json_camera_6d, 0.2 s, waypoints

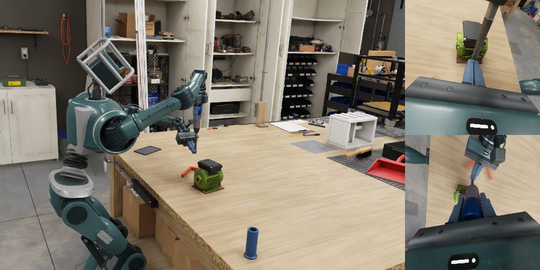R -25 -90 1985, -6 96 28, 43 -23 87, 35. L -44 82 2047, 40 69 -61, -88 8 -48, 1. Base. Camera 795, 6 -96 -28
{"right": {"position": [-0.025, -0.090, 1.985], "rotation": [-0.901, -0.171, 0.400, 0.431, -0.229, 0.873], "gripper": 0.035}, "left": {"position": [-0.044, 0.082, 2.047], "rotation": [0.275, -0.722, -0.634, -0.875, 0.085, -0.476], "gripper": 0.001}, "base": [0.000, 0.000, 0.000]}

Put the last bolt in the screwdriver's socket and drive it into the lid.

{"right": {"position": [-0.026, -0.092, 1.984], "rotation": [-0.900, -0.172, 0.399, 0.431, -0.230, 0.873], "gripper": 0.000}, "left": {"position": [-0.044, 0.083, 2.048], "rotation": [0.279, -0.723, -0.632, -0.871, 0.087, -0.484], "gripper": 0.015}, "base": [0.000, 0.000, 0.000]}
